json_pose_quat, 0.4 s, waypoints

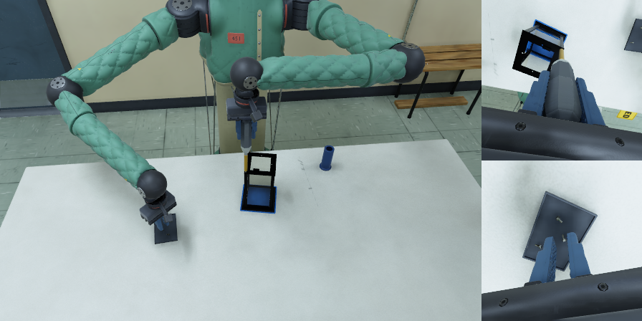R 781 -350 49, 0 0 -100, 67 -74 0, 16. L 698 -58 362, 1 0 -100, 0 -100 0, 32. Base. Camera 1534 -140 1114, -69 5 -72, 8 100 -1
{"right": {"position": [0.781, -0.350, 0.049], "rotation": [0.000, 0.933, 0.361, 0.000], "gripper": 0.016}, "left": {"position": [0.698, -0.058, 0.362], "rotation": [0.002, 1.000, -0.001, 0.004], "gripper": 0.032}, "base": [0.000, 0.000, 0.000]}

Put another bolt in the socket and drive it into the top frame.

{"left": {"position": [0.698, -0.058, 0.361], "gripper": 0.018}}
